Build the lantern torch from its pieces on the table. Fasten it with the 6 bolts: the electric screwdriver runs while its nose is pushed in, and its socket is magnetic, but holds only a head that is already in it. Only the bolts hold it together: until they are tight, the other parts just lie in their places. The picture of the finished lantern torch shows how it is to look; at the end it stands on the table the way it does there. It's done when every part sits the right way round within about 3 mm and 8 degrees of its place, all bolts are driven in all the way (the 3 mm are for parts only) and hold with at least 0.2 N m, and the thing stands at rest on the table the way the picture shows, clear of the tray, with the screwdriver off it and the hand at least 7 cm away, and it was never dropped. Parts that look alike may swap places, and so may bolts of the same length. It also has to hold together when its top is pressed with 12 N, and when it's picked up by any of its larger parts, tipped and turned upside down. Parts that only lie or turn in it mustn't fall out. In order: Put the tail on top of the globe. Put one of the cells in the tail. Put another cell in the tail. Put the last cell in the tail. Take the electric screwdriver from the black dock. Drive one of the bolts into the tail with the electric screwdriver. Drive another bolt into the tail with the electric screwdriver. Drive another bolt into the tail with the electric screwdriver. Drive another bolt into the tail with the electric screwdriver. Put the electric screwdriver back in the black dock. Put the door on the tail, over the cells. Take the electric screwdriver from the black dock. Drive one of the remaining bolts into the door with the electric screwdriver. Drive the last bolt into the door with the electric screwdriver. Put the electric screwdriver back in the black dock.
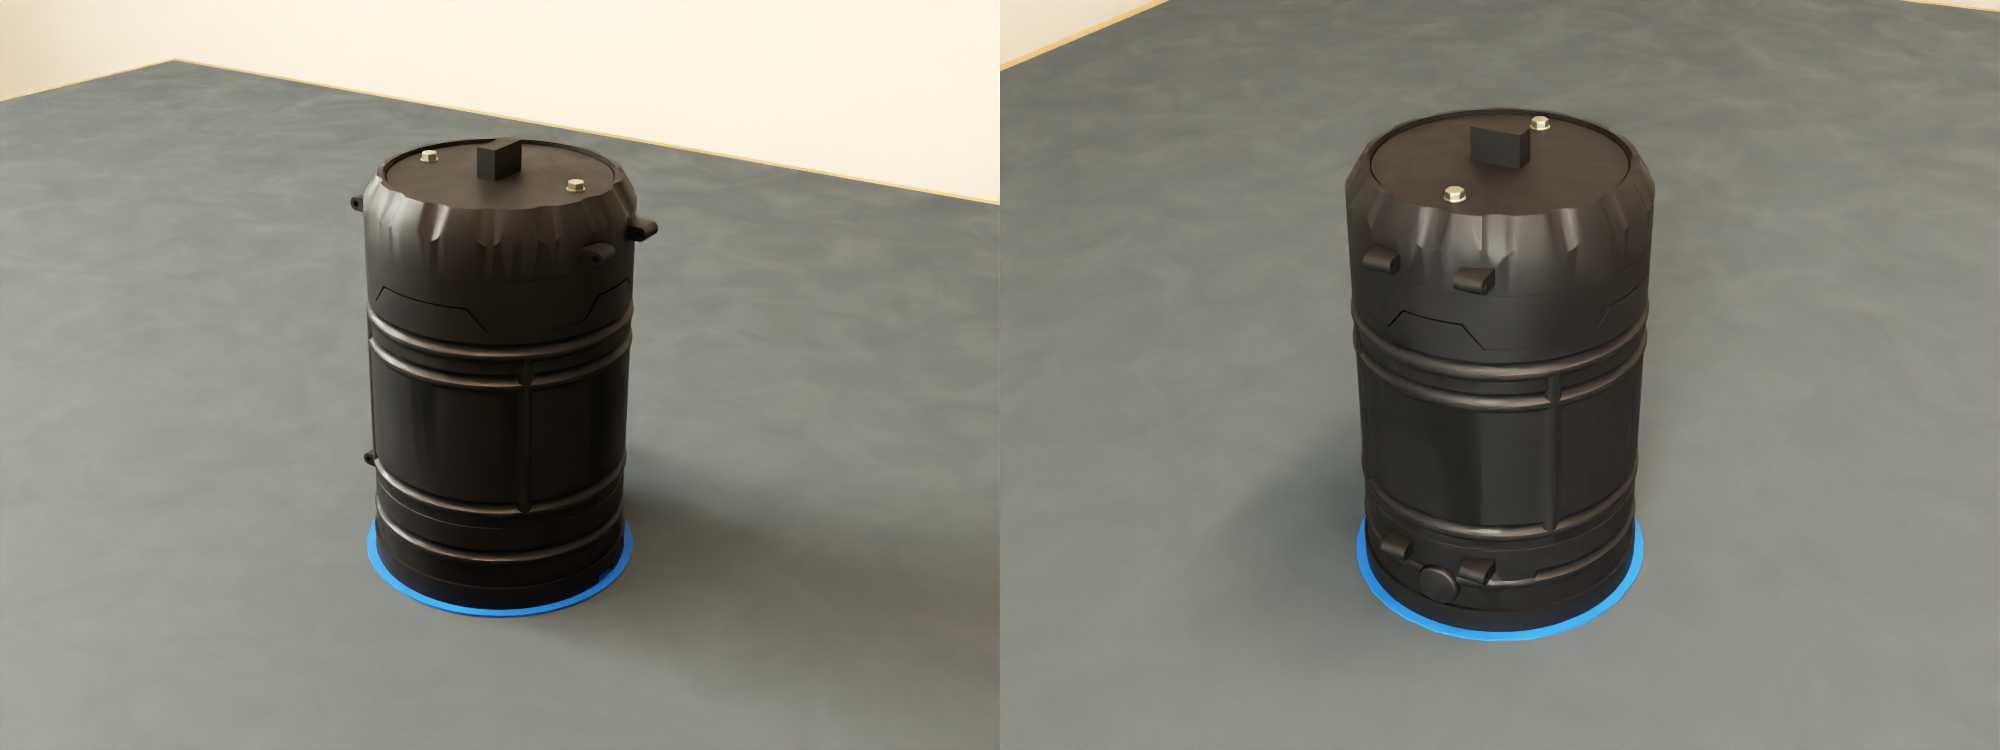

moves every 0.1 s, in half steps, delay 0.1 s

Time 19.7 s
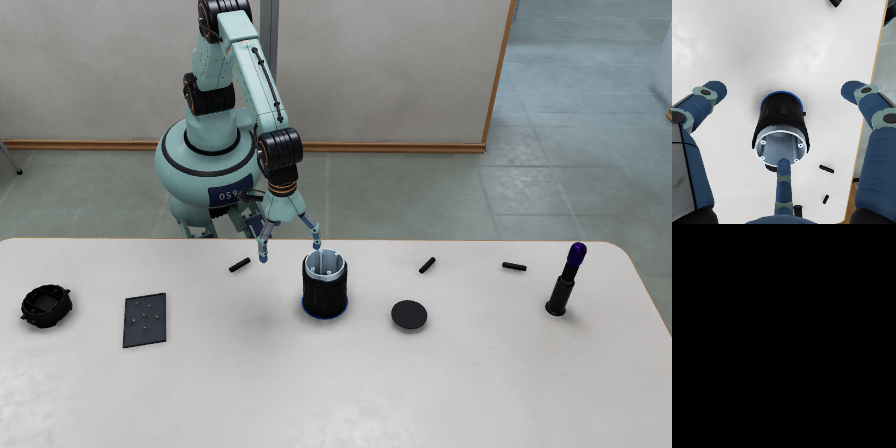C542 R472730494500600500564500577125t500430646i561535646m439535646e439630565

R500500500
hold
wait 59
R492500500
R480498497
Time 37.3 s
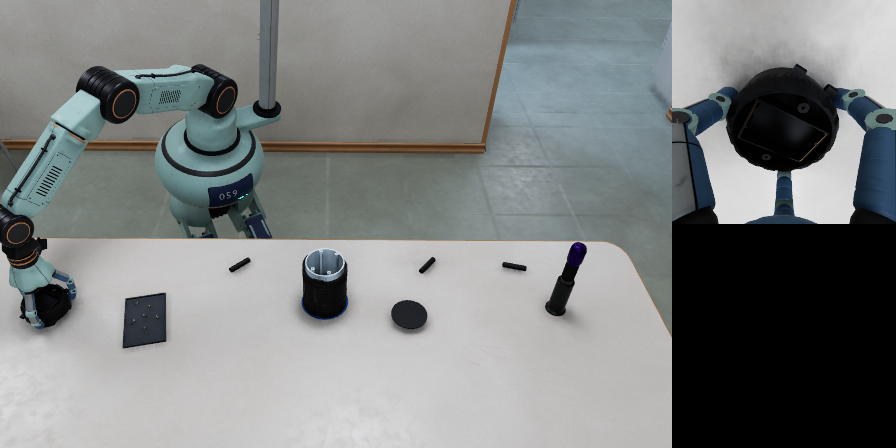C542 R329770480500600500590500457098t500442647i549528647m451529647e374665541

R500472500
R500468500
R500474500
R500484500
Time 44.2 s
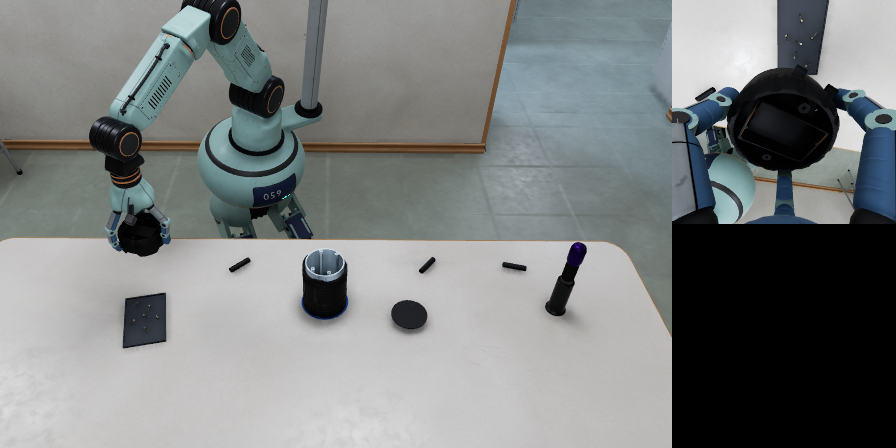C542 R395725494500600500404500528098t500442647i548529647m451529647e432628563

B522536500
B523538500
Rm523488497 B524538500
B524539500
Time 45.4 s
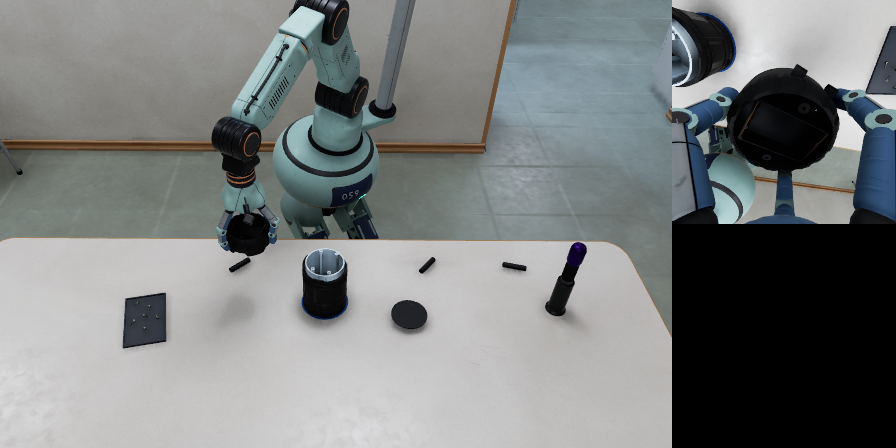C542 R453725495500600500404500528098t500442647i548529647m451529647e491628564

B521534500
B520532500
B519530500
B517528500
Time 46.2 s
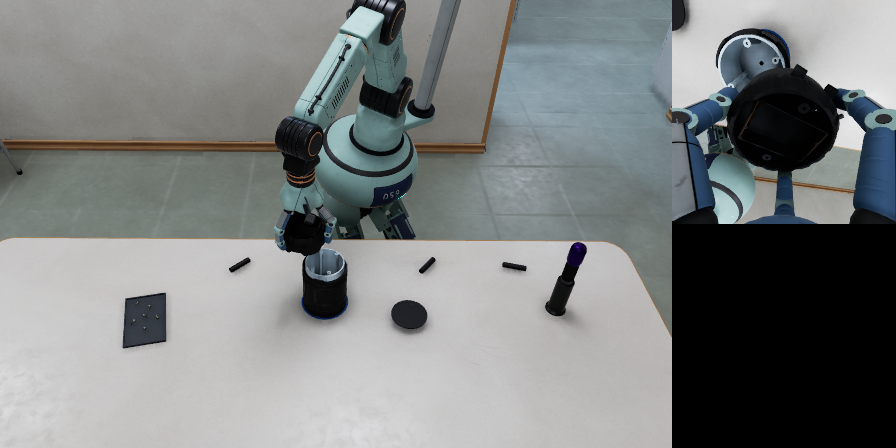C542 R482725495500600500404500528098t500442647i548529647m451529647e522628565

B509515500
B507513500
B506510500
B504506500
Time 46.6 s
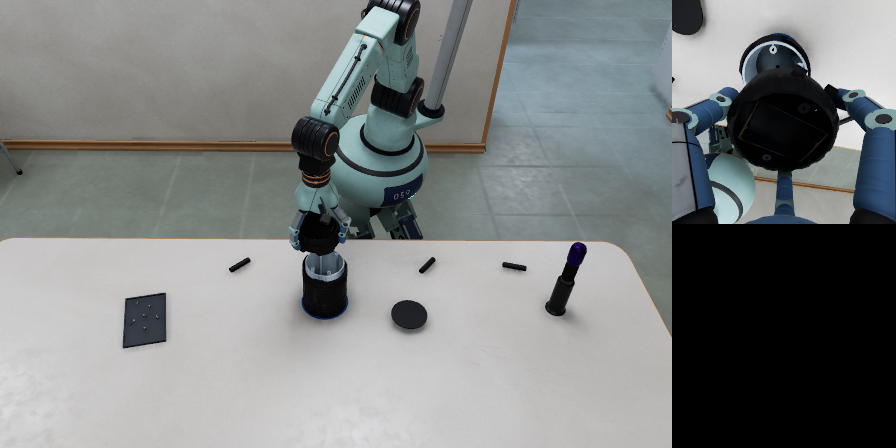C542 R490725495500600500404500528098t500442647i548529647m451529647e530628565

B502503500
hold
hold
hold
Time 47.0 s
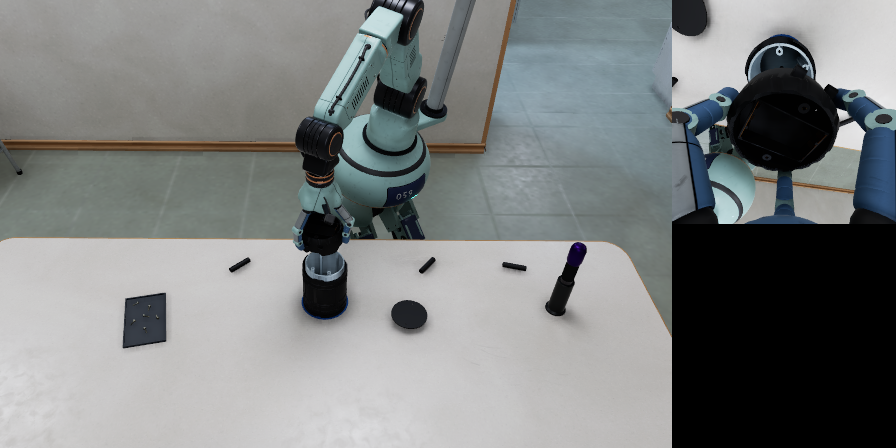C542 R492725495500600500404500528098t500442647i548529647m451529647e532628565

hold
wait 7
R500500500i477489498
R502506500
R502512500
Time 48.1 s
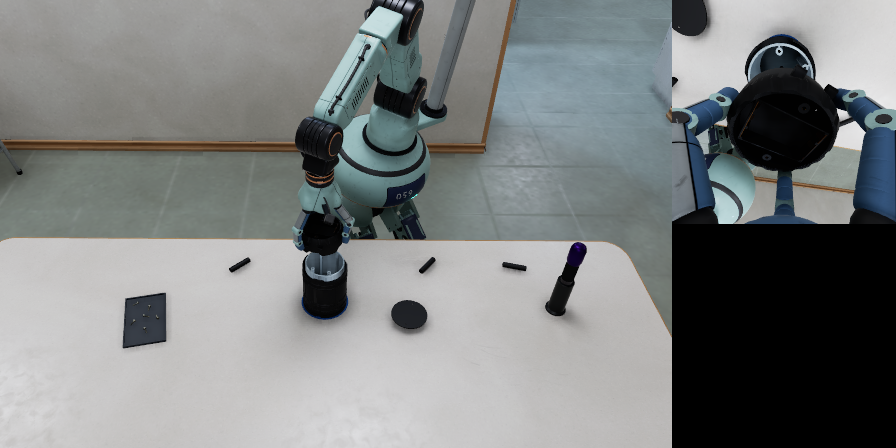C542 R492725495500600500404500528098t500442647i548529647m451529647e532628565

R504516500
R504516500i478488498
R504514500
R502512500
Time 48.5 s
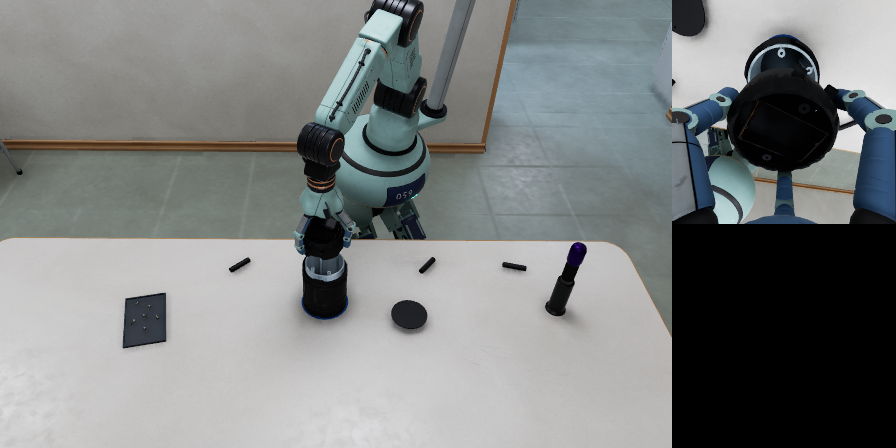C542 R493729495500600500404500528098t500442647i548529647m451529647e532629564

hold
hold
hold
R500500500
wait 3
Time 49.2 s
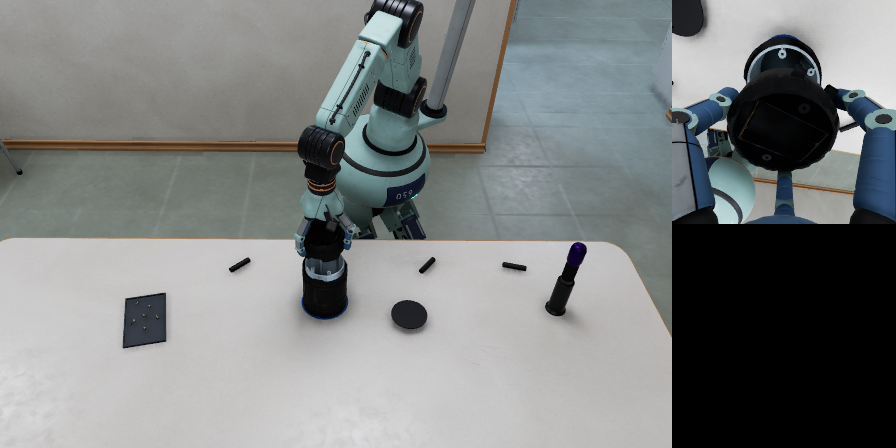C542 R493730495500600500404500528098t500442647i548529647m451529647e532630563

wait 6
R500500496
R502504490
R505510482
R505514476
R505518478
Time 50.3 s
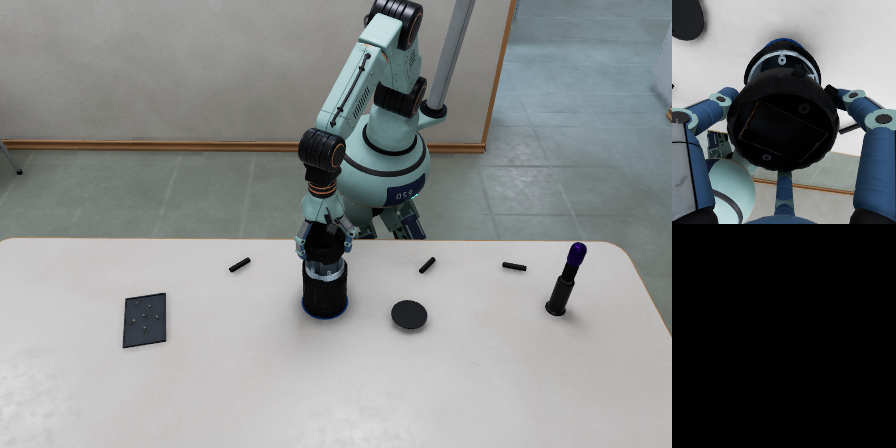C542 R493731493500600500404500528098t500442647i548529647m451529647e532631562

R505518484
R502516492
R500510498
R500504500
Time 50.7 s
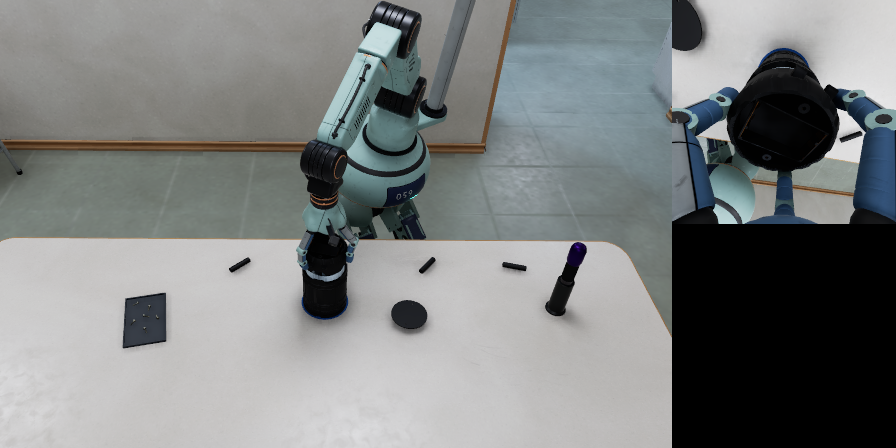C542 R494735489500600500404500528098t500442647i548529647m451529647e531634558

hold
R500500500
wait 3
R500502500
R500506502
R502508502
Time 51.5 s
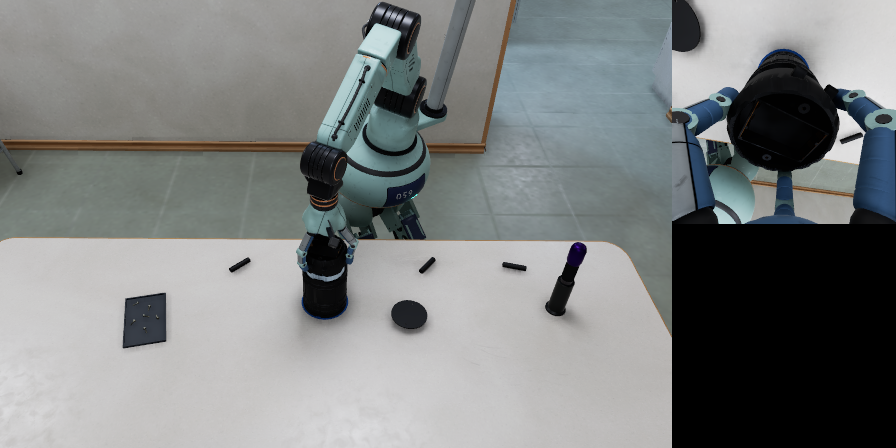C542 R494736489500600500404500528098t500442647i548529647m451529647e531634558

R500510500
R500510500
R500510500
R500510500
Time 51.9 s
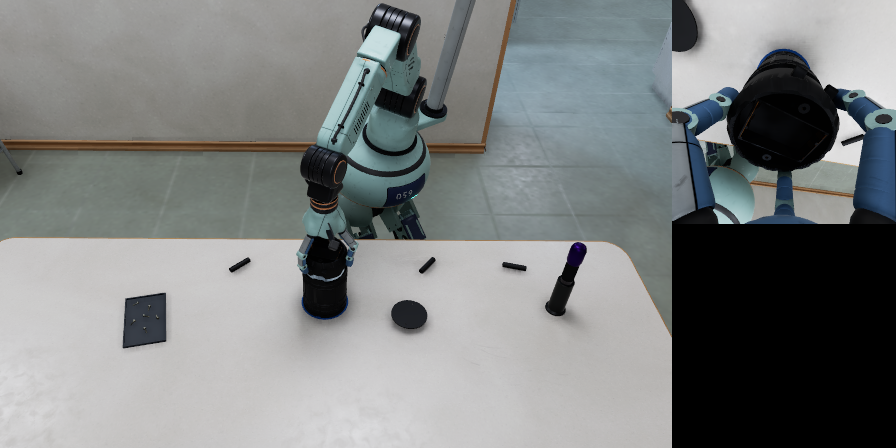C542 R494738490500600500404500528098t500442647i548529647m451529647e530634558

R500510500
R500510500
R500510498
R500510498m523489498
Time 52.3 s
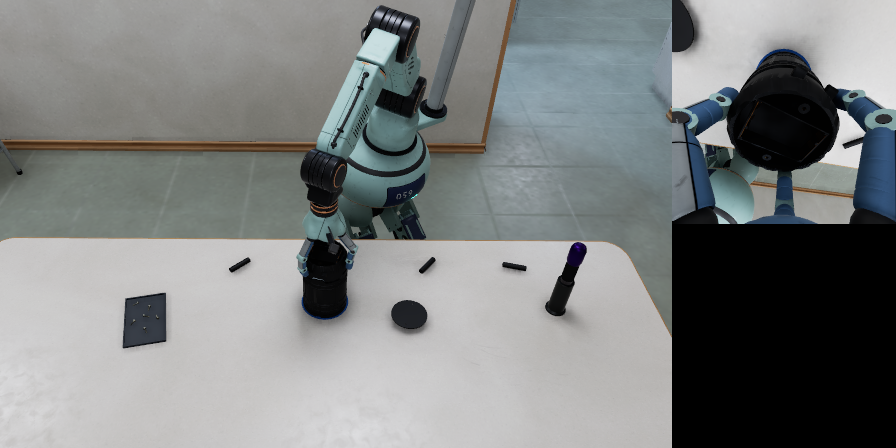C542 R494740490500600500404500528098t500442647i548529647m451529647e530635557

R500498500
hold
Rm522488498
hold
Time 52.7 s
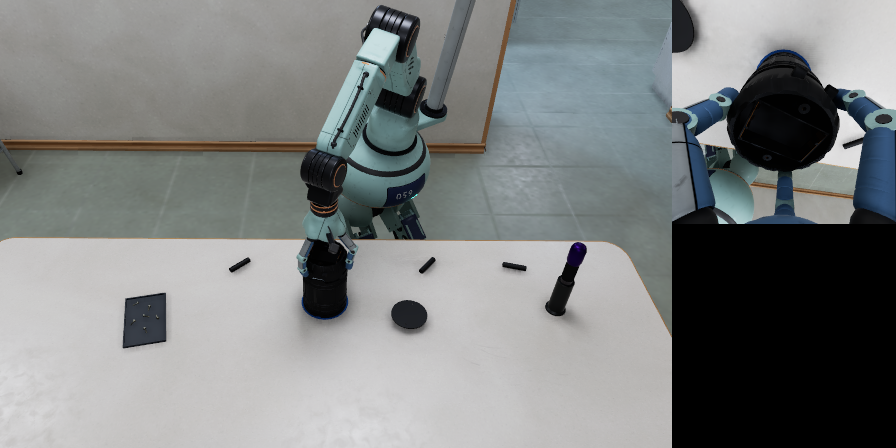C542 R494740490500600499404500528098t500442646i548529647m452530647e530635557

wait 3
Rt500516500i480487498m520487498
R500504500
R500506500
R500508500i479487498m521487498
R500508500
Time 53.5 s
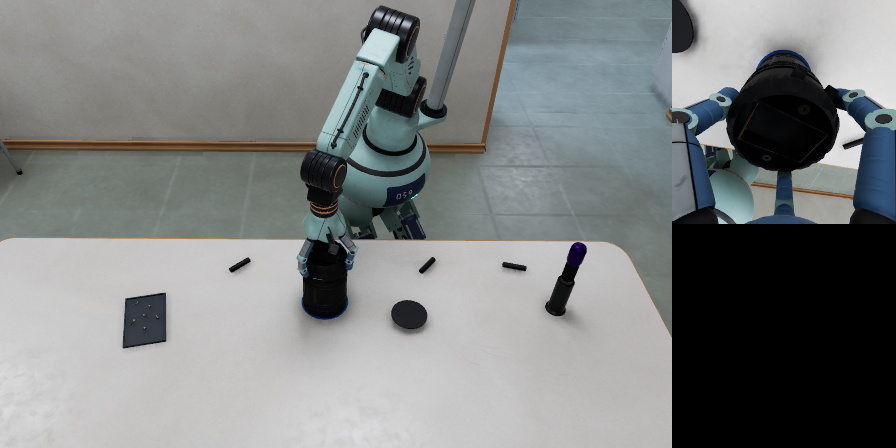C542 R494740490500600499404500528098t500442647i548529647m451529647e530635557

hold
R500510500
Ri480488498
Rt500516499m521488498
Rm520488498
Rt500515499i481488498
hold
Ri482488498m519488498
Rt500508500i491494500m510494500
Rt500501500i500500501m500501500
R502508500t500498500i502501500m498501500
R502504500t500496500i503502500m497502500
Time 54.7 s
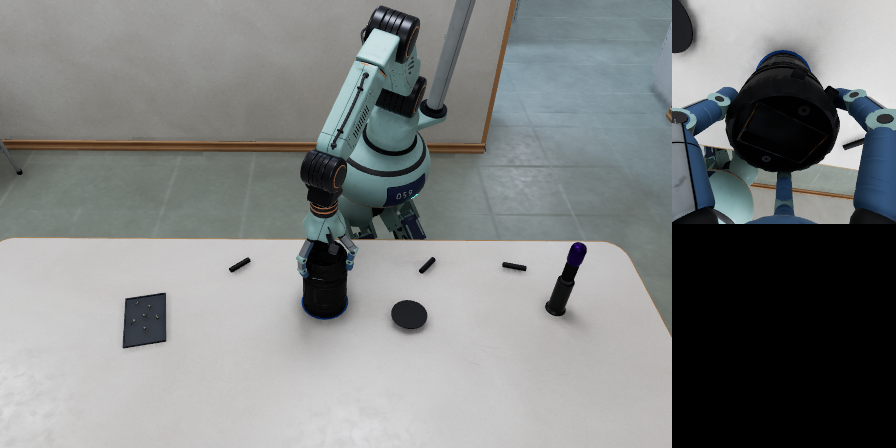C542 R494741489500600499404500528100t500441646i550529647m450529647e530635557

R500496500t500499500i501500500m499500500
R500486500t500497500i502501500m498501500
R500472500t500490500i509505500m490505500
R500458502t500489500i510505500
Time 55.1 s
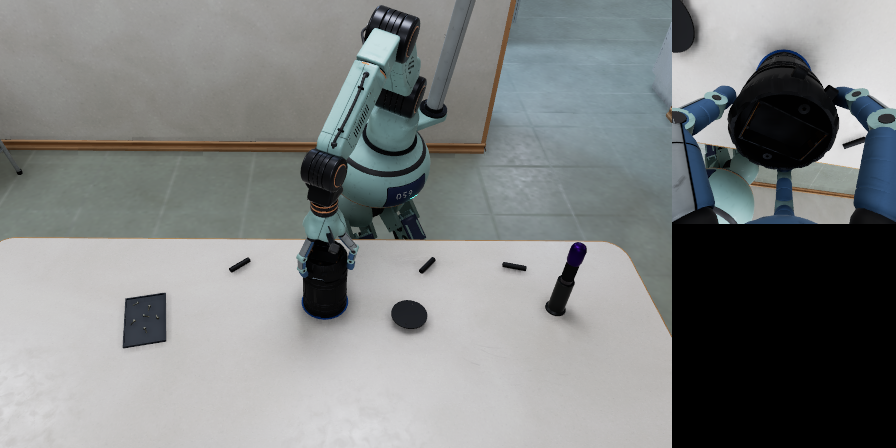C542 R494739489500600500404500528106t500438646i552531647m448531647e530635557

R500446502
R498440502i505502499m496502499
R498446500t500498500
R498460500i502501500m498501500
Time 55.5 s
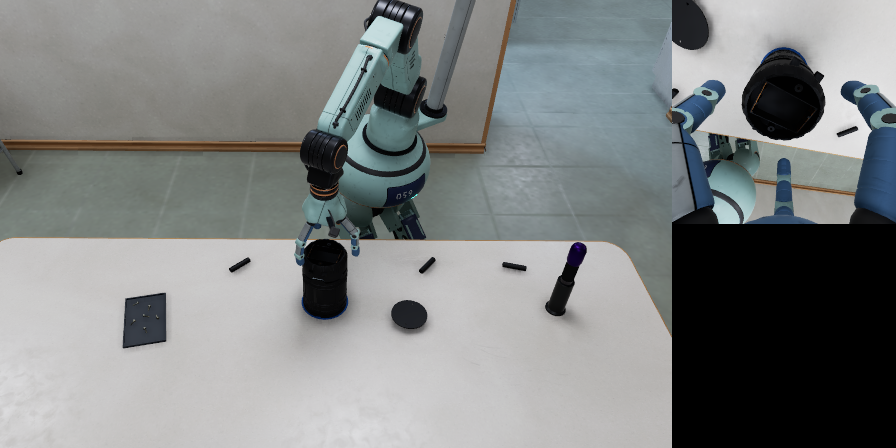C542 R494727490500600499404500528127t500428646i561535647m438536647e532632561

R500476500
hold
hold
hold
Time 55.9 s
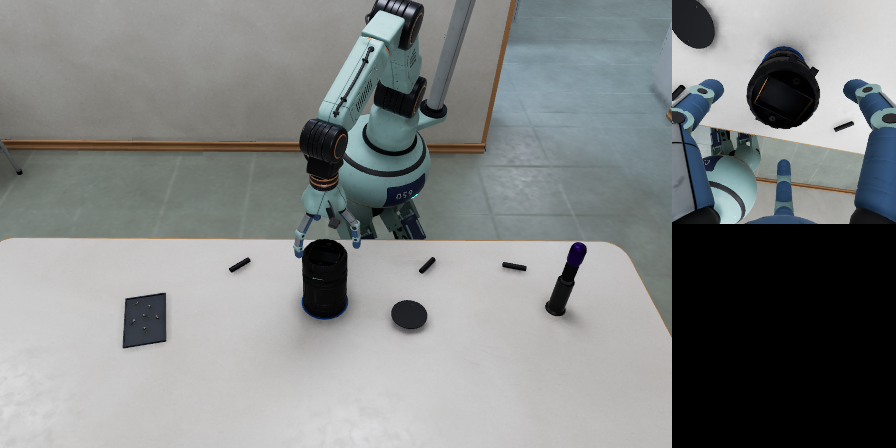C542 R494723490500600499404500528130t500427646i563536647m437536647e532630562

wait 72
Ri501501500
Rt500497501i503502500m497502500
Rt500494501i505503500m495503500
Rt500493500i506504500m493504500
Rt500494500i505503500
hold
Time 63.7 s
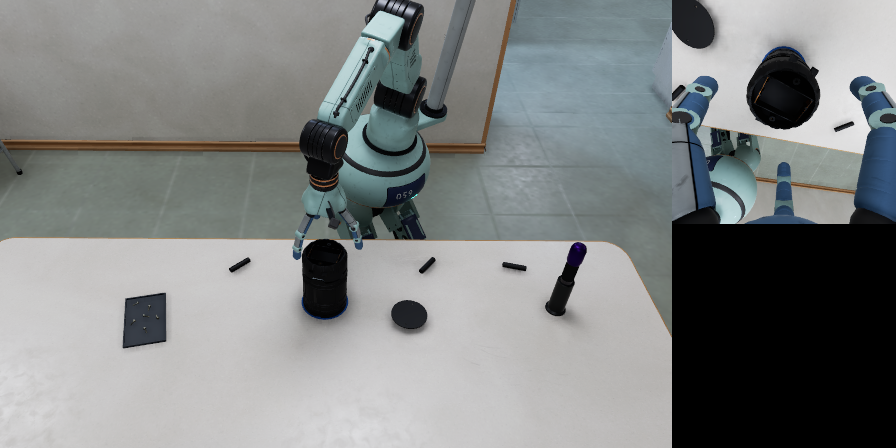C542 R494723490500600500404500528142t500420647i569540647m430540647e532630562

Rt500499500
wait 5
R498498500t500501500i499499500m501500500
R494492502
R488486505500496500500t500504500i497498500m503498500
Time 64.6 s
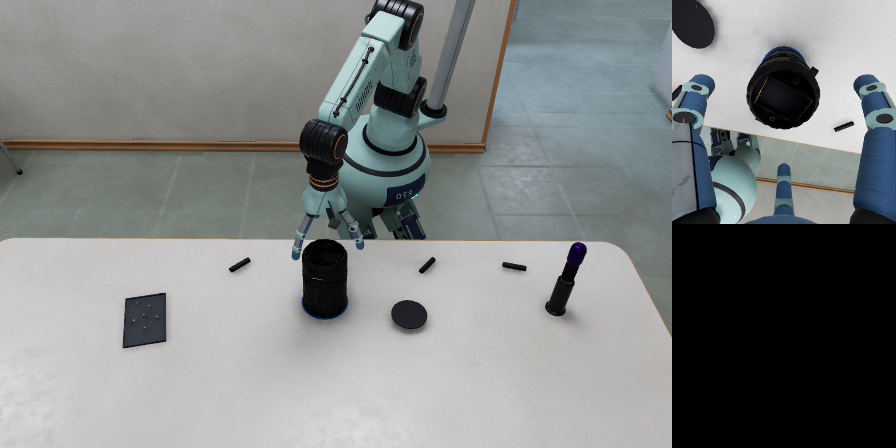C542 R494723490500600500404500528142t500418647i571541647m429541647e532630562

R473482515500492502500t500512503i485491505m515491505
R457482522500488502500t500523505i470483506m530483506
R440488531500484500500t500535503i455474501m545474501
R428498539500482500500t500529501i461478497m539477497
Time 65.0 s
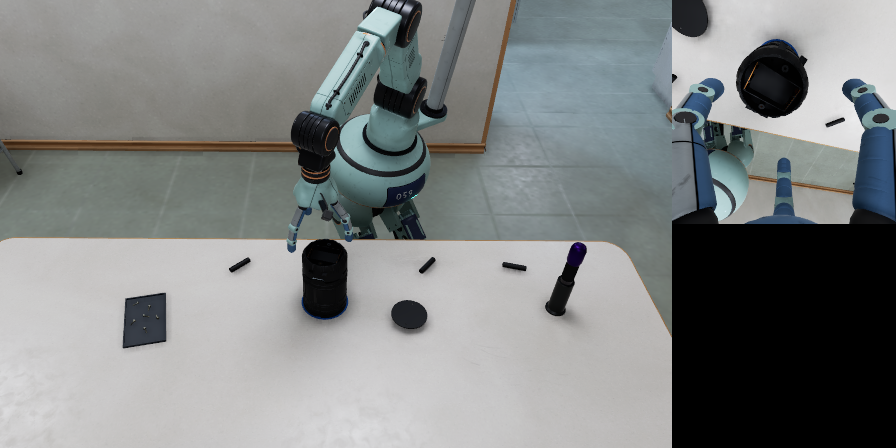C542 R488719493499600499403499523120t500430650i558533651m442533651e530629564

R422512542502482500500t500525496i469482491m532482491
R420522540502482500500t500484496i523513496m477513496
R422530538500484500500t500480496
R424532538500486502500t500485498i527516500m472516500
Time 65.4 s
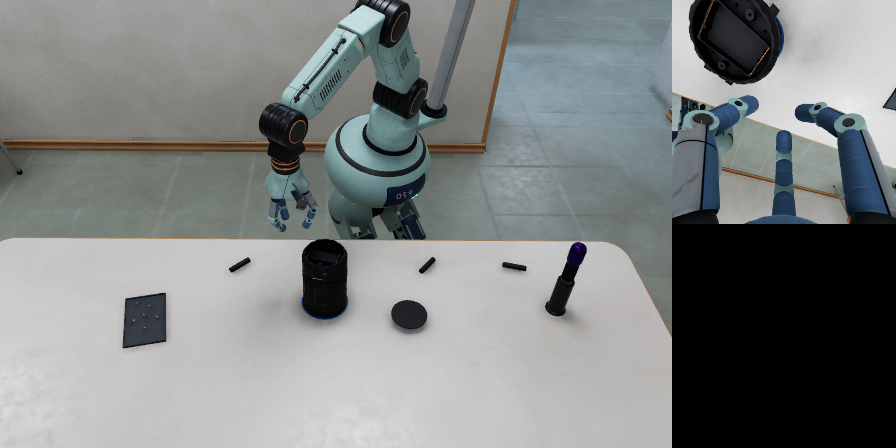C542 R472721501500600500400500509044t500459649i521512647m479512647e523630565

R426538542500484502500
R430544541500484500500t500502500i500500499m500500499
R432552535502486500500t500509500i489493499m512493499
R437556529502486502500t500517499i478487497m522488497
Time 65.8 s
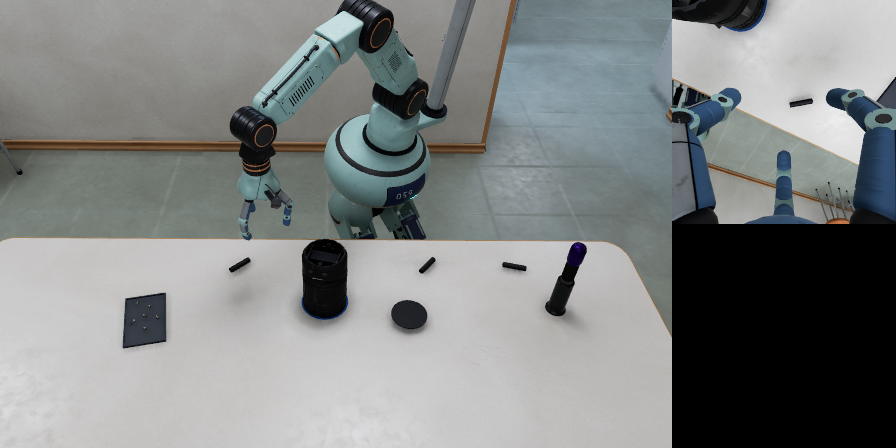C542 R457728509500600500400500498096t500443647i548528647m452528647e514634566

R445558527500484502500t500524496i471483493m529483493
R455562526500484502500t500496499i507504500m493504500
R465562520500488502500t500488501
R473560515500488500500
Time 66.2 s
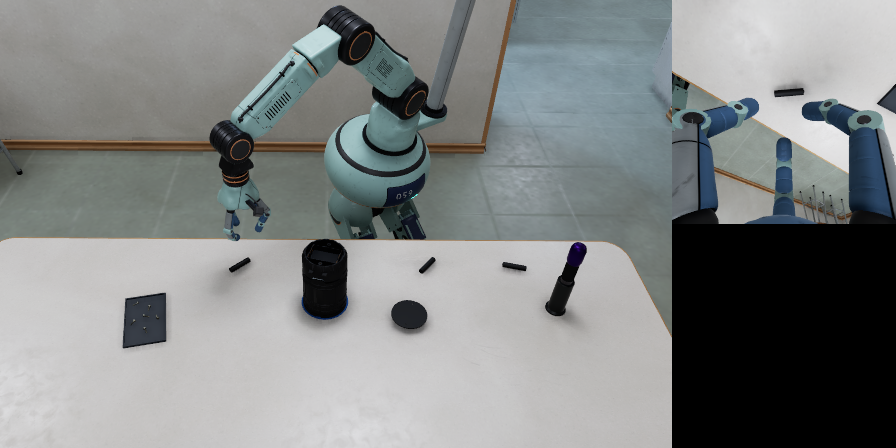C542 R444741516500600500401500487048t500463645i525515643m474515643e504640564

R482548509500492500500
R488536505500494502500i503502500
R494522502
R498512500
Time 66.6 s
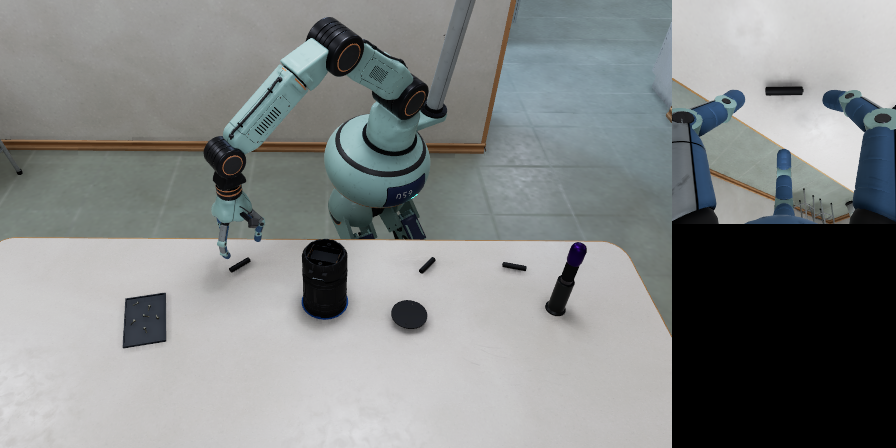C542 R439753519500600500402500479089t500447647i545526646m455526646e499645562

hold
hold
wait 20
Rt500501499i499500500m501500500
R500508498
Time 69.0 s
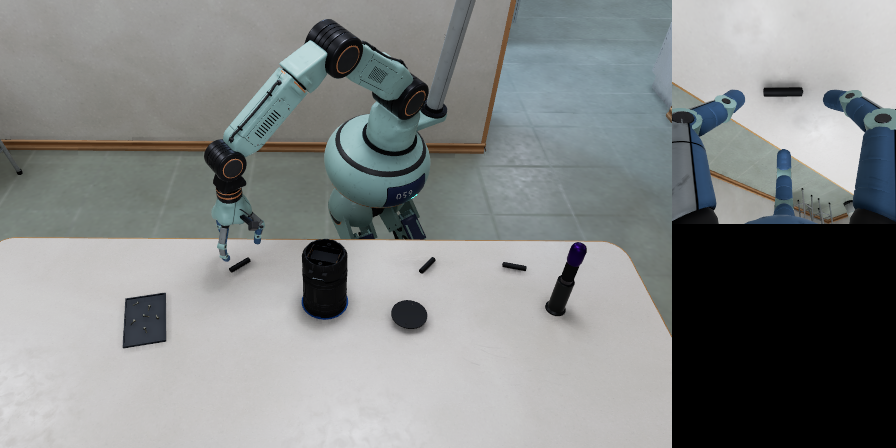C542 R438755519499600500402499479089t500447647i546526646m455526646e499646562

R498520494t500502500i498499500m502499500
R496540490t500504500i494496500m505497500
R497556486t500512499i485491498m515491498
R497554486t500520497i476486495m524486495
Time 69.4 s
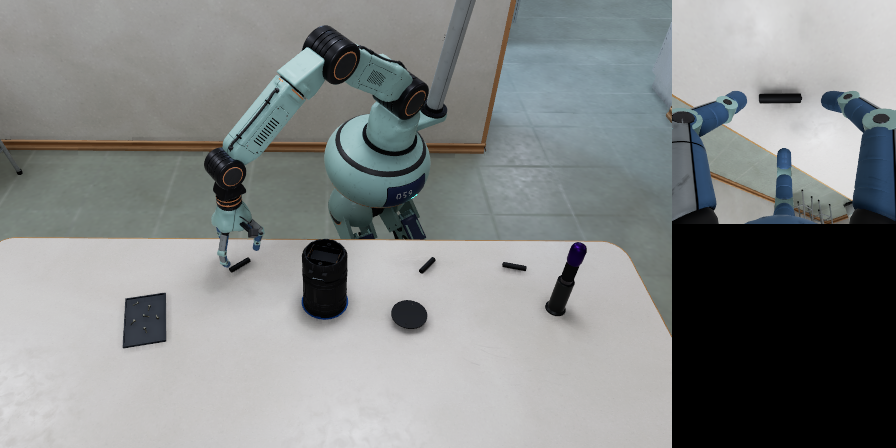C542 R438759517499600500402499479085t500450646i544525646m456525646e497649560

R498538490498500500500t500500501i502501500m499500500
R500522496t500493501m491505502
Ri514508503
Rt500495500
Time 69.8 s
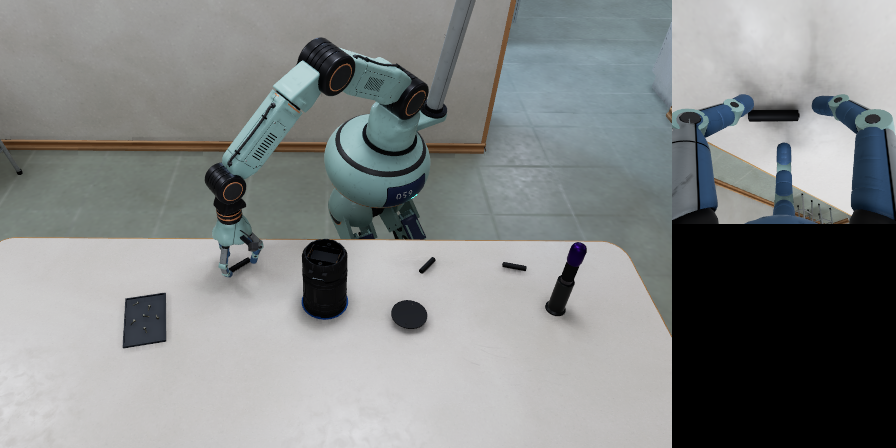C542 R438769515500600500402500479067t500457647i535520646m465520646e495655557

hold
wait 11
R500502500t500509495i491495492m509495491
R502506502t500512491i490494490m510494490
R506510504t500512490i489493487m511493487
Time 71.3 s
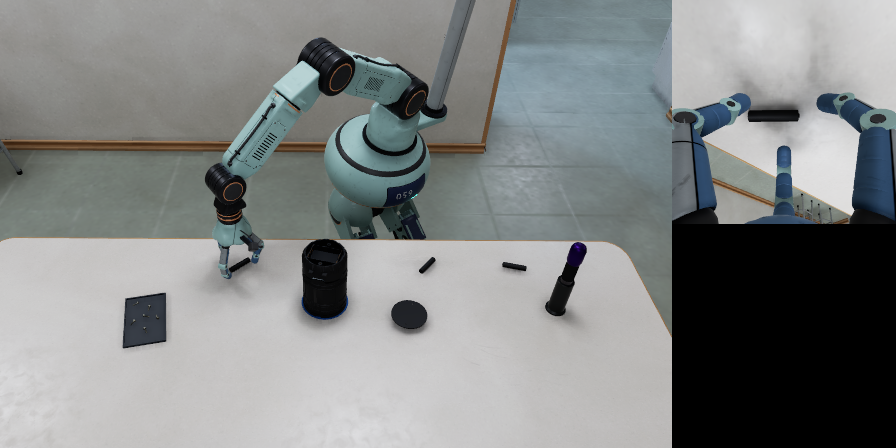C542 R438769515499600500402499479069t500457644i536521643m464521643e495655557

R510514506t500513490i490494491m510494492
R510516508i496498495m504498495
R508516506500498498500i496498499m504498499
R506516504t500503499i497498500m503498500
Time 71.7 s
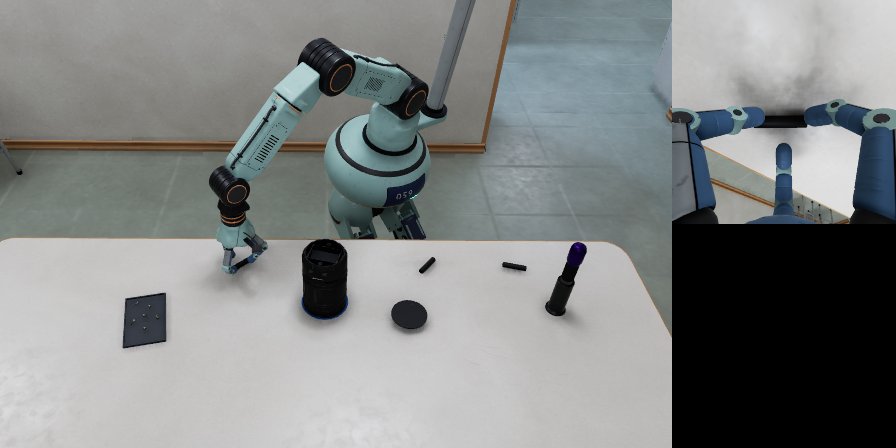C542 R439772517500600500402499478043t500472633i526515633m474515633e495655557

R502518502500500500500t500499503i496498499m504498499
R502518502t500502501i487492493m514492493
R500514500t500498501i499499500m501500500
R500508500t500501498
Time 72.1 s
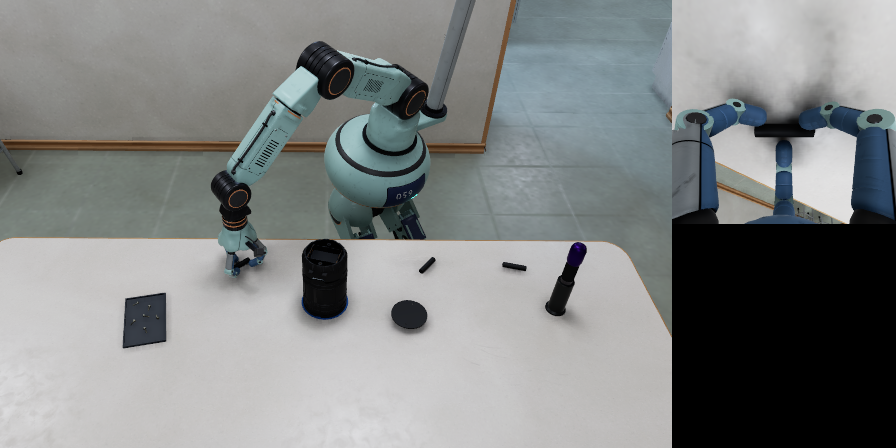C542 R440776517500600500402500478030t500473634i519511630m482510630e494657556

hold
Rt500501499
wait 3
Rt500508500i494497500m506496500
Rt500513500i489494500m510494500
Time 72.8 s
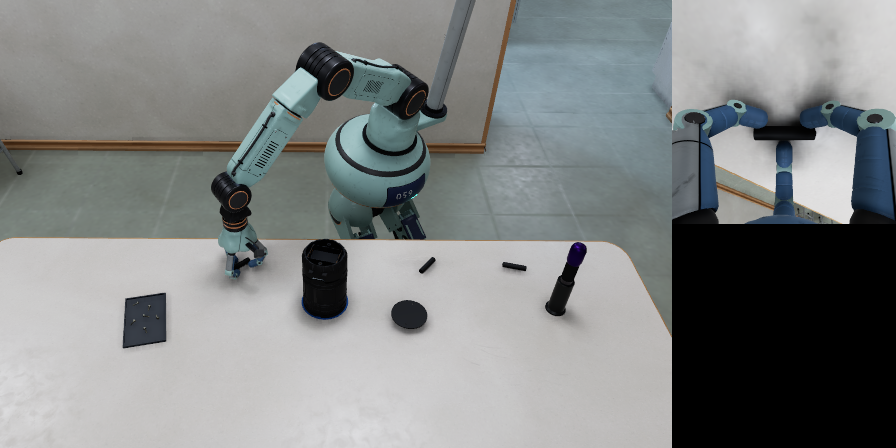C542 R440776517500600500402500478036t500474633i523513633m478513633e494657556

Rt500512500m510494500
Rt500499499i499499499m501499499
Rt500498498i498499497m503498497
Ri499501497
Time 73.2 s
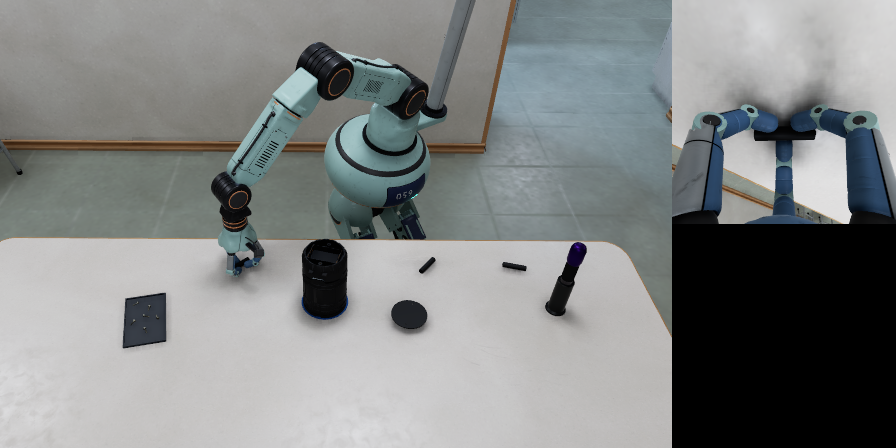C542 R440776517500600500402500478018t500484633i515508633m484509634e494657556

Rt500502499i497499498m504498497
hold
Rm504498499
hold
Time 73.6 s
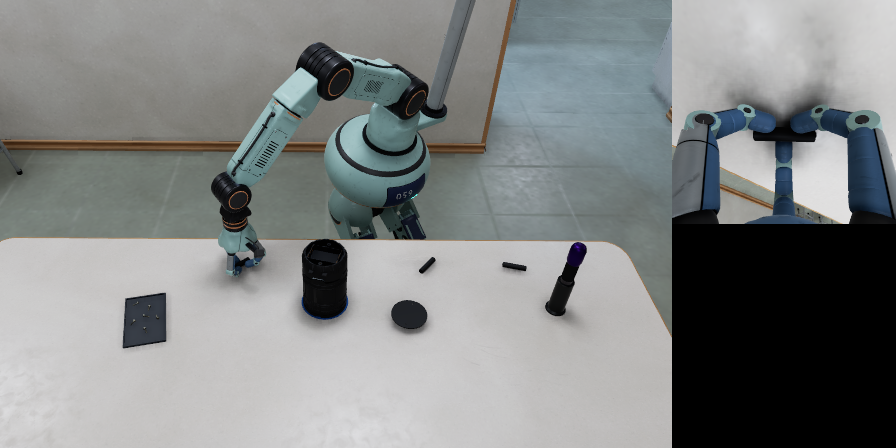C542 R440776517500600500402500478019t500482631i515507631m484509632e494657556

hold
Rm504498498
hold
hold
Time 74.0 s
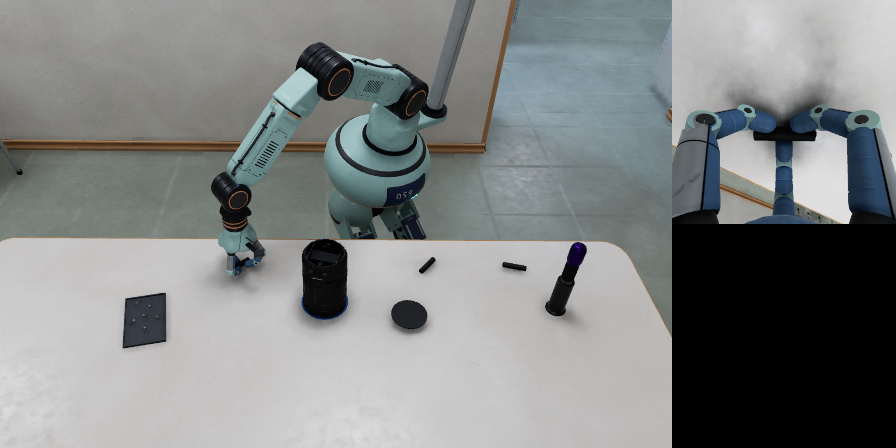C542 R440776517500600500402500478018t500483631i515507631m485509633e494657556

hold
hold
Ri497500500
hold
hold
